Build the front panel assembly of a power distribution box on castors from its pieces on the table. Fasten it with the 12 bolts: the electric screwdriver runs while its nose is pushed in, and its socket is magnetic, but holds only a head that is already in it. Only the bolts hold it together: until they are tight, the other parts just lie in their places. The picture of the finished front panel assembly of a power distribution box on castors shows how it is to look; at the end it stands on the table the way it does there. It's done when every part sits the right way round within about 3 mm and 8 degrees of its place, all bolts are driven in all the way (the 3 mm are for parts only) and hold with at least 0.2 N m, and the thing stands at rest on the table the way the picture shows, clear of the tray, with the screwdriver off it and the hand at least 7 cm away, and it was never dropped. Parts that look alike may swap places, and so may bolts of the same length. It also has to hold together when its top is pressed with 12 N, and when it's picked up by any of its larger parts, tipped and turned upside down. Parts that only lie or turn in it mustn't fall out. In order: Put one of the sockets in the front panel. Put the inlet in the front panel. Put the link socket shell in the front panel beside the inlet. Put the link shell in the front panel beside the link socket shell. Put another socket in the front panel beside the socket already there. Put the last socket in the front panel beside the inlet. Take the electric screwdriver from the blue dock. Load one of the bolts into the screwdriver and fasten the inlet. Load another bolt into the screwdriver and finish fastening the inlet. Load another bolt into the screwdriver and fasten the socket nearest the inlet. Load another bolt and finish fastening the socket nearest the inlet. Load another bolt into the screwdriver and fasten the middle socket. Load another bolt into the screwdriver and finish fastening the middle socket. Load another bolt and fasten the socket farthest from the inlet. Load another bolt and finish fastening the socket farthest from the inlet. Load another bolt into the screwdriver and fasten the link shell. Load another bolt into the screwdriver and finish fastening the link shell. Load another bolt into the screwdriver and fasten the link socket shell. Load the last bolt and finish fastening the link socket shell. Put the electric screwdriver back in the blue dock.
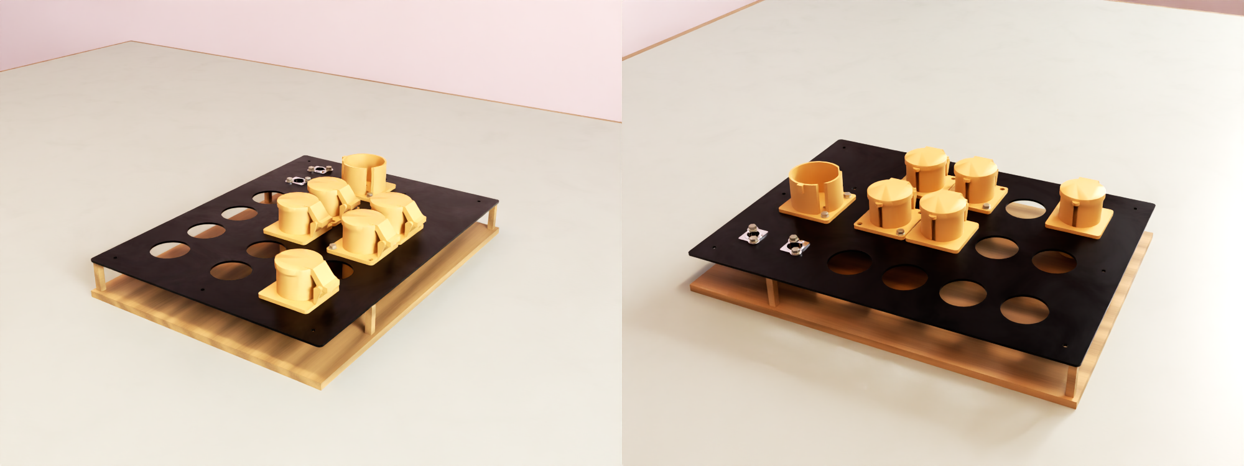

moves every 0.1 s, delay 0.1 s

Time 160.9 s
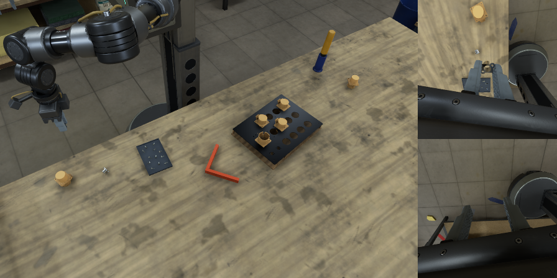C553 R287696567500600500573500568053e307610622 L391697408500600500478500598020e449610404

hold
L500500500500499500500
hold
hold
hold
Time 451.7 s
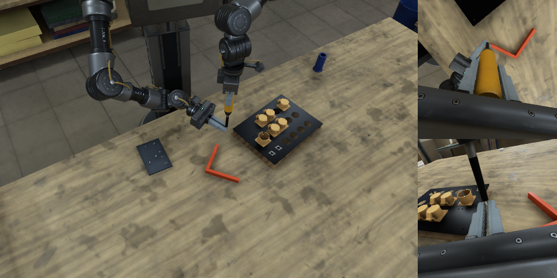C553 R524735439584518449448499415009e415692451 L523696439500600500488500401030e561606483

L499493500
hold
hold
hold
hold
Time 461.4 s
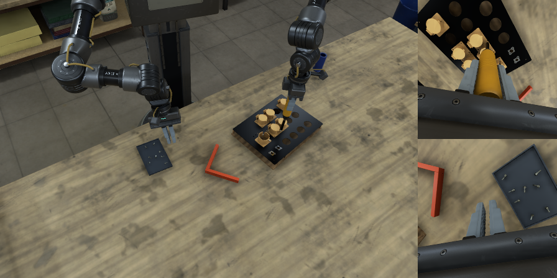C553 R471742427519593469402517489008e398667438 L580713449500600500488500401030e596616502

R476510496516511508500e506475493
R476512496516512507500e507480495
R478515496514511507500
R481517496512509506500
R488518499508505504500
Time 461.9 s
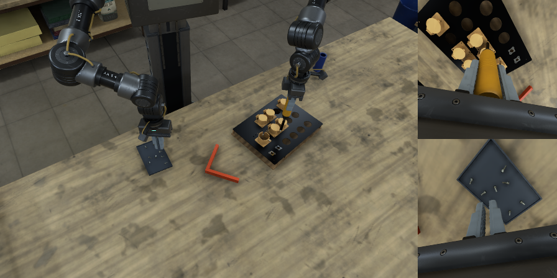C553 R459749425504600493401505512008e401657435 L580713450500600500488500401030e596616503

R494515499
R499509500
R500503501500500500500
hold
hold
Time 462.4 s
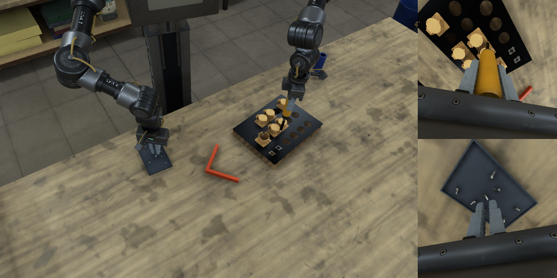C553 R456755425500600500401500516008e402660436 L580713450500600500488500401030e596616502

hold
hold
hold
R500500500
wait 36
R500501500 L500499500
R499504500500499500500 L500501500
R499508499 L499503500
R499510499500498500500
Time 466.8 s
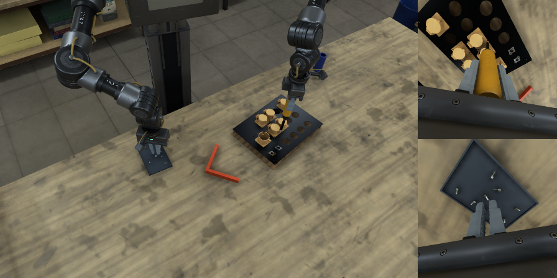C553 R456755424500600500401500516008e402660436 L580713450500600500488500401030e596616502

R499509500
R499507501 L500499501
R500505501 L500499501
R500504500
R500503500
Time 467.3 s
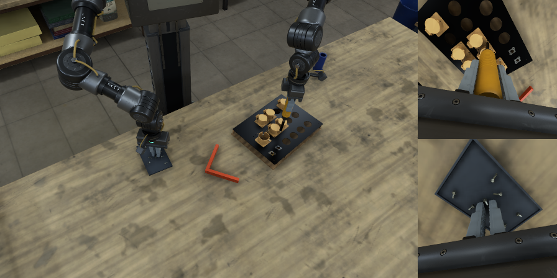C553 R456759424500600500401500514008e403663436 L580714450500600500488500401030e596617502

R499502500
hold
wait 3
R499502500500500500491
L500501500
L500503500
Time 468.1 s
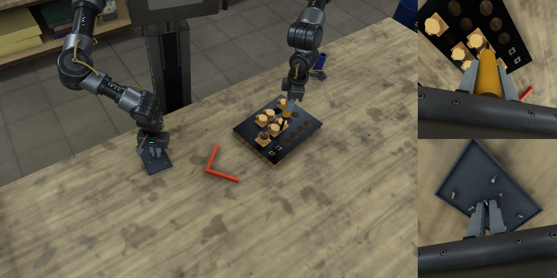C553 R456760424500600500401500514003e403663437 L580714450500600500488500401030e596617502

L499504500e502508500
L499503500
hold
hold
hold
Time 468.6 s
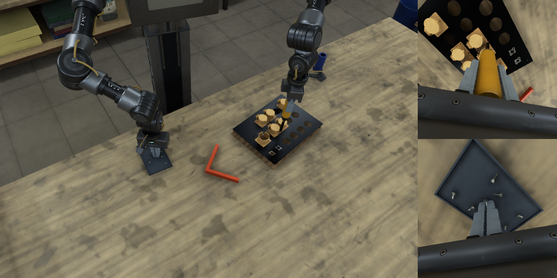C553 R456760424500600500401500514001e403663437 L580715450500600500488500401030e597619502

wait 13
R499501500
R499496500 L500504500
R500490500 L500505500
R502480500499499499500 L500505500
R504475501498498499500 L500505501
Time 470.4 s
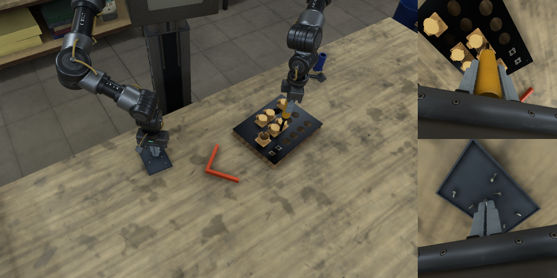C553 R456757424500600500401500514001e403662436 L580715450500600500488500401030e597619502

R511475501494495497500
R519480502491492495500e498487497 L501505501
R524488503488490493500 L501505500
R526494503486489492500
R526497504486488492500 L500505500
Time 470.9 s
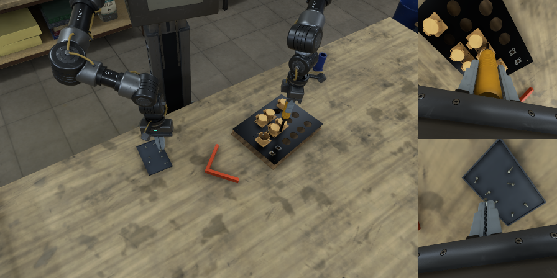C553 R463748425509599486400509502002e401656435 L580716450500600500488500401030e597619502

R525496504486488492500
R525496504487489492500
R526496504486489492500
R526496504486489492500
R526496504486489492500 L500505501
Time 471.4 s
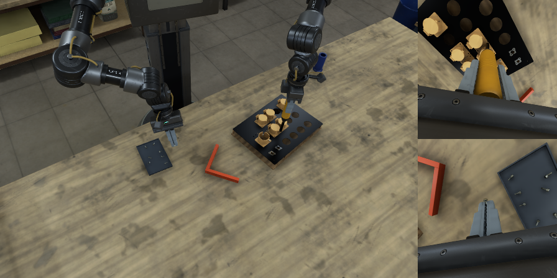C553 R476746427526591466404519479001e401660436 L580716450500600500488500401030e597619502

R526495504486489491500
R526495505486488491500e495511503
R526495506486488492500 L500505500
R527495505486488492500
R527495506486489492500
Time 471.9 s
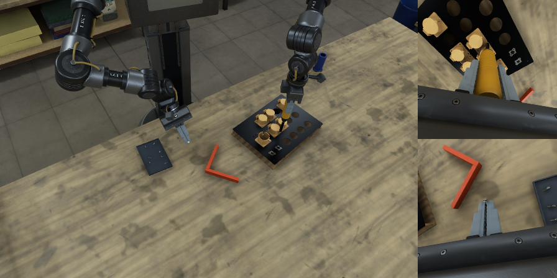C553 R489743429544576453413523456001e401665437 L580716450500600500488500401030e597620502

R526495506486489491500 L501505501
R526494506486488491500
R526494505486488491500 L500505501
R526494506486488492500e512515506
R526494507486488492500e510523510
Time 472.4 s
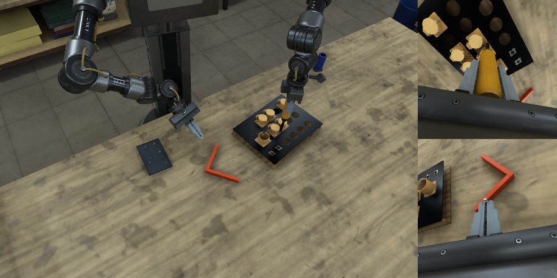C553 R501741432563558448427521435001e402670439 L580716450500600500488500401030e597620502

R526494507486488491500e508528513 L500505500
R526494507485489491500e508528514
R526493507485489491500
R526493508486488491500e510523513
R526494508486488492500e507522513
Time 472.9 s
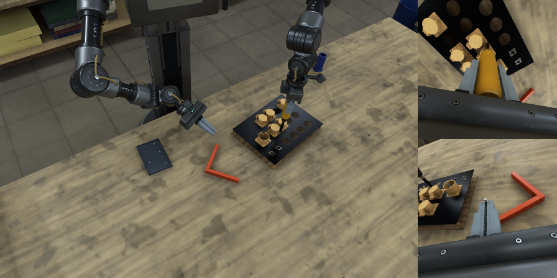C553 R514737436579535450443511418001e407681444 L580717450500600500488500401030e597620502

R523495508487489492500
R518496506489491494500
R512497505492494495500
R507498502
R503500501499499499500
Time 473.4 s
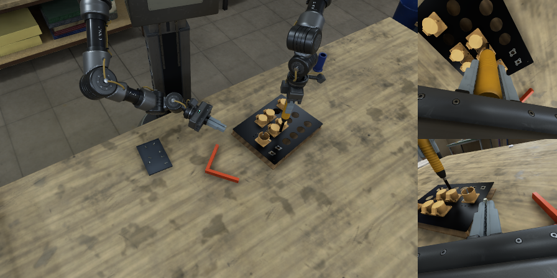C553 R523735439589518458457500410001e412689448 L580717450500600500489500401030e597620502

hold
R501501500
hold
hold
hold
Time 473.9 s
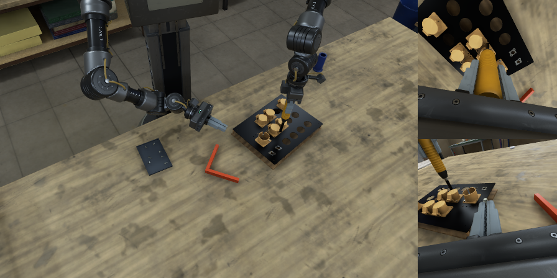C553 R523735439589518458457500410001e413689449 L580717450500600500488500401030e597620502

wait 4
L500501501
L500498501
L500496501
L500494500
L501488500
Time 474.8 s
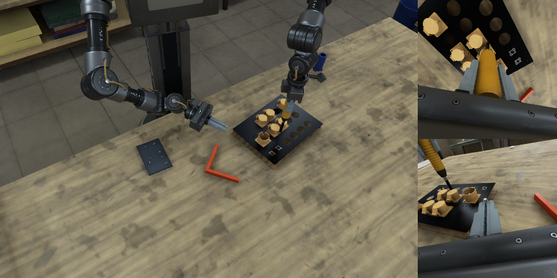C553 R524735439589518458457500410001e413689449 L580716450500600500488500401030e597619502

L501480501
L499472501
L495469500
R500500500 L482471496
L468477493
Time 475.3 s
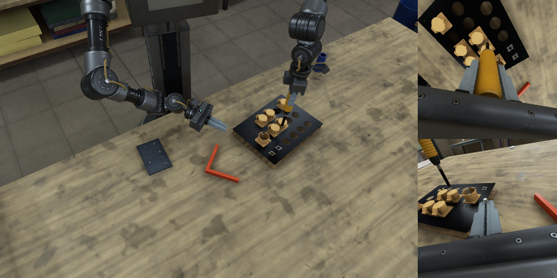C553 R524735439589518458457500410001e412689449 L579705450500600500488500401030e597614504

L456482491
L450485490
L449487490
L449488491
L449488491e468489481
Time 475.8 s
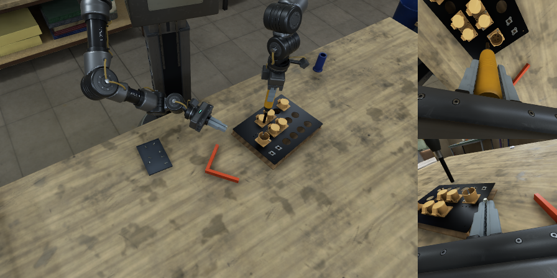C553 R524735439589518458457500410001e413689449 L557697445500600500488500401030e587609497

L448488490e462482482
L448487490
L450487490
L455489492
L464492493e471494489
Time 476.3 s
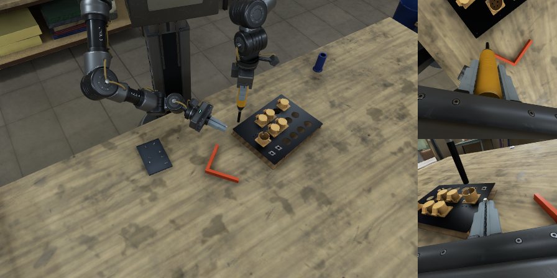C553 R523735439589518458457500410001e413689449 L532691441500600500488500401030e570603488

L475494495
L484496497
L493497499
hold
L500499500
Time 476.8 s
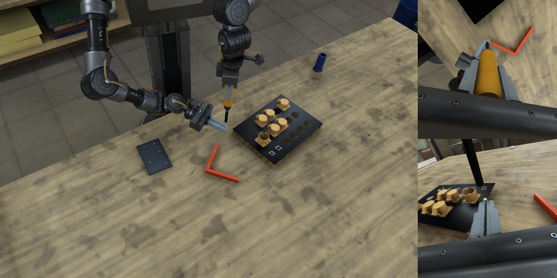C553 R524735439589518458457500410001e413689449 L522689439500600500488500401030e560602485

hold
hold
hold
hold
L500498501
hold
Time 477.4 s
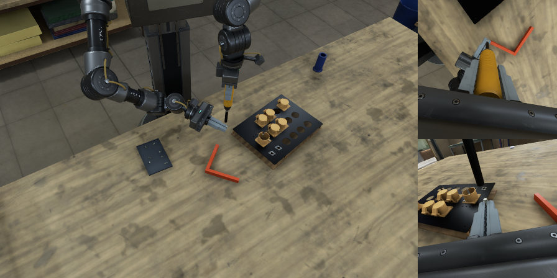C553 R524735439589518458457500410001e413689449 L522689439500600500488500401030e560602485

hold
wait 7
L500499500500499500500
L500499500500496500500
L500499500500492500500
L500499500500487500500
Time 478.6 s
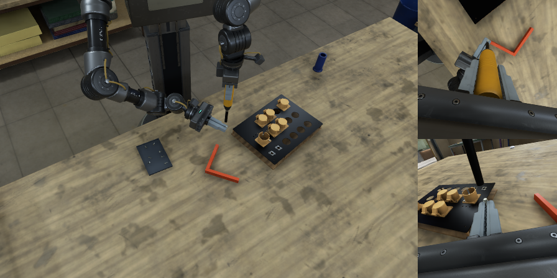C553 R524735439589518458457500410001e413689449 L522689439500600500492500400030e560602485

L500499500500484500500e498497501
L500498500500482500500
L500498500500483500500e498495501
L500498500500487500500
L500499500500491500500
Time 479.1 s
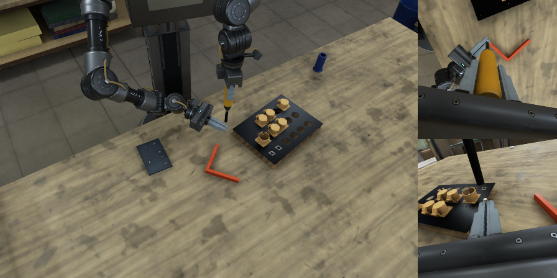C553 R524735439589518458457500410001e412689449 L522689439500600500519500402030e560602485

hold
L500499500500498500500
hold
hold
hold
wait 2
